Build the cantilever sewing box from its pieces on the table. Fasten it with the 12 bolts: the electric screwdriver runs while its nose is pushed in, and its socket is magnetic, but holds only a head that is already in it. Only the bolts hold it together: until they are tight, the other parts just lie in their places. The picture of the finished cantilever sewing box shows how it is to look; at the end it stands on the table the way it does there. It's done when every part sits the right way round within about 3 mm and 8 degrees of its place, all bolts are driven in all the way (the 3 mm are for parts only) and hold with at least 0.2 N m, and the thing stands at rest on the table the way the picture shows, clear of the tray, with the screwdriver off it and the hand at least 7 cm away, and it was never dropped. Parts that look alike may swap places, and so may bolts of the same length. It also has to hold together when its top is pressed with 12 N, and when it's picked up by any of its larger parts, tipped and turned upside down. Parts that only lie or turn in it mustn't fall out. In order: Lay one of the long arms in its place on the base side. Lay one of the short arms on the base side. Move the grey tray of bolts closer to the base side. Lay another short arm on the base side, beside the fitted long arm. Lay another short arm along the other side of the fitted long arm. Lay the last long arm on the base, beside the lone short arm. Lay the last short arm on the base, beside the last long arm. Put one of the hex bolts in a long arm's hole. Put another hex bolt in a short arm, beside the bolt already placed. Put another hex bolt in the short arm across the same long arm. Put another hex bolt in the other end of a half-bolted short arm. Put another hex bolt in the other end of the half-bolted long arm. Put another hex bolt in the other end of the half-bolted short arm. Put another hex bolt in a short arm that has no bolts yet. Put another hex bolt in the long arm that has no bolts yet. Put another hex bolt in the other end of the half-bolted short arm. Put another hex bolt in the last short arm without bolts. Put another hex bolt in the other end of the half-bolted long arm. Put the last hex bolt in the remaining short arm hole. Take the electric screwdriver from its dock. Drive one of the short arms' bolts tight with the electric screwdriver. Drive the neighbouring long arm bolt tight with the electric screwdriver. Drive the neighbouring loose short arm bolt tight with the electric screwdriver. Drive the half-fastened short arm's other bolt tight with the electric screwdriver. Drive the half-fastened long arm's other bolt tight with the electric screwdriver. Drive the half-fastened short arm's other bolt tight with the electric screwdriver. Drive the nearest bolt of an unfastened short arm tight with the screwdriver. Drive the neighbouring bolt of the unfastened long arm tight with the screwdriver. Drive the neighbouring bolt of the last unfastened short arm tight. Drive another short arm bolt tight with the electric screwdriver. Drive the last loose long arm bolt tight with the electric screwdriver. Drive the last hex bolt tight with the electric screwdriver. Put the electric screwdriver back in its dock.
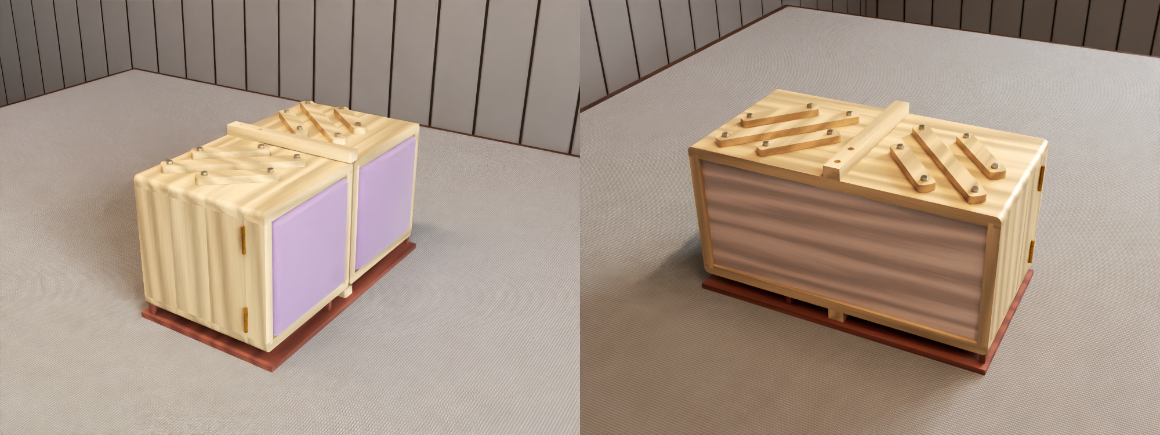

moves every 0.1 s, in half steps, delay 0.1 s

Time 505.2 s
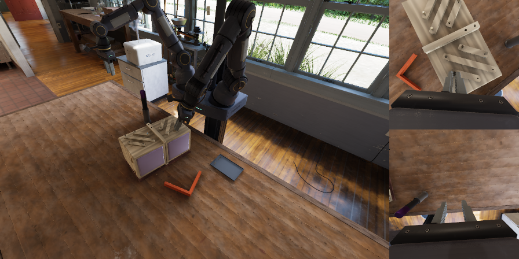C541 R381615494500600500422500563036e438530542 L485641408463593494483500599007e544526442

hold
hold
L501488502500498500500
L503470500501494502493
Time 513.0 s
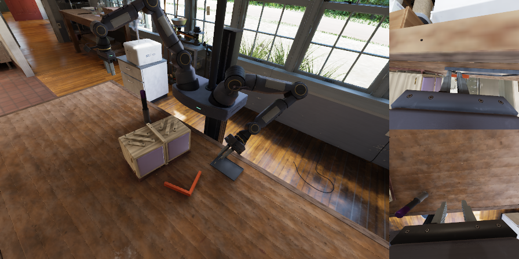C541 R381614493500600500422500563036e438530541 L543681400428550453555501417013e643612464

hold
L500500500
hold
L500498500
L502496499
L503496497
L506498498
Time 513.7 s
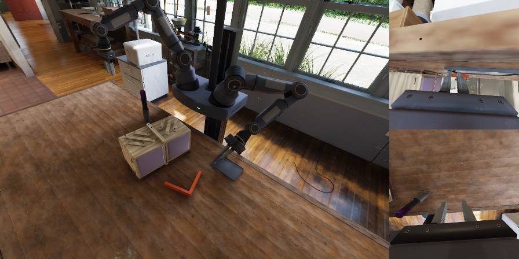C541 R381615493500600500422500563036e438531541 L543680399428550453555500417013e643612463

L506500498
L506502498
L503504500
L501506502
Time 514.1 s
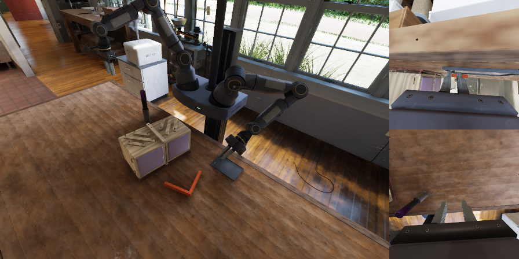C541 R381615493500600500422500563036e438530541 L544681398428550452555500417013e643611463

L500506503
hold
hold
L502502499500498500487
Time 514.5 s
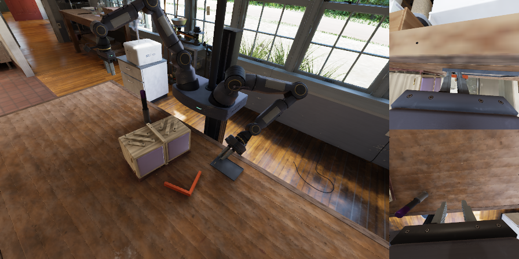C541 R381615493500600500422500563036e438530541 L544681399428550452555500417013e643612464

hold
hold
L501502502
hold
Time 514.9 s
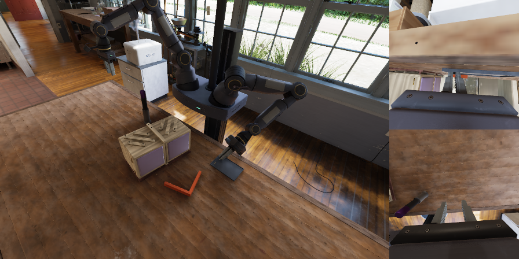C541 R381615493500600500422500563036e438530541 L544681399428550452556500417006e643613464

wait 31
L500500503500502497500
L495484504498504494500e500488497
L490466506491508489500
L474444515480516477500
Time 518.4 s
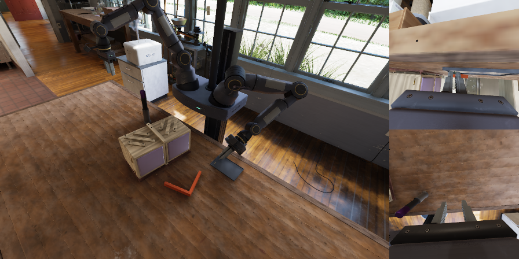C541 R381614493500600500422500563036e438530541 L543680399428551452555498416006e643612464

L458432521470526465500
L449428524466532458500
L447426525465534457500
L444424528465538457500
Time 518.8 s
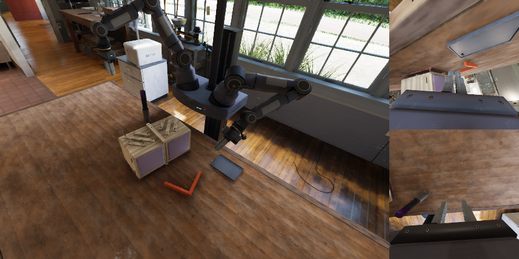C541 R381615493500600500422500563036e438530541 L535666403433559454534469411006e642606459

L447428528466538458500
L446426529466540458500
L444426530467540457500e407356398
L443430529470542457500
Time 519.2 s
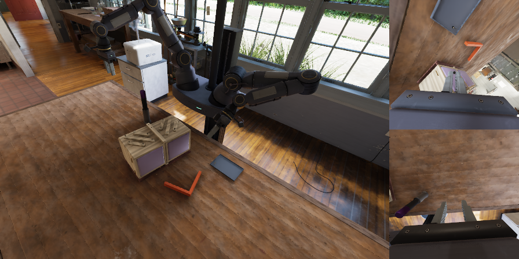C541 R381615493500600500422500563036e438530541 L524651409440567456496443418006e633585437

L443432529471544458500
L447434528474542462500
L454438527477540465500e378340567
L456442526479540468500
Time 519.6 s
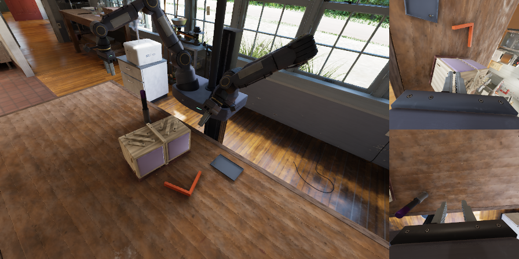C541 R381615493500600500422500563036e438531542 L512637414449575459455436438006e607549430

L459448523481540469500e389384625
L458452521481540469500
L456454523481542469500
L457456524482544468500e456476552
